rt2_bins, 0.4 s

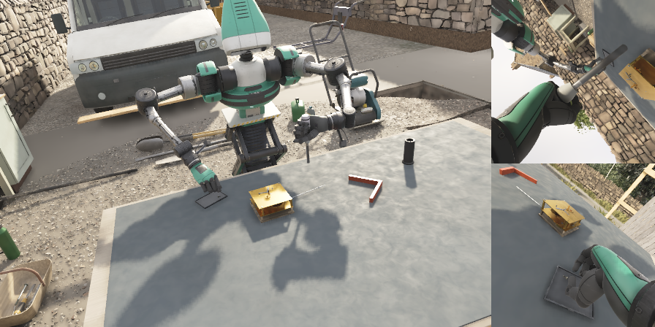R 514 -315 792, 7 19 -98, 92 36 13, 3, tips 17 34 107, 18 60 107, 6 43 74, -10 40 66, -22 39 60. L 636 2 1003, 50 -87 -3, 87 49 7, 0, tips 35 -65 102, 20 -38 68, 5 -36 68, -9 -32 64, -22 -31 60. Base. Camera 1747 -413 1563, -86 17 -47, 26 96 -14

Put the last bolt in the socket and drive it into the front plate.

0 129 130 119 128 128 112 246 128 128 128 128 128 128 128 128 128 128 128 128 128 128 128 128 128 128 128 128 128 255 128 127 128 128 128 128 128 128 128 128 128 128 128 128 128 128 128 128
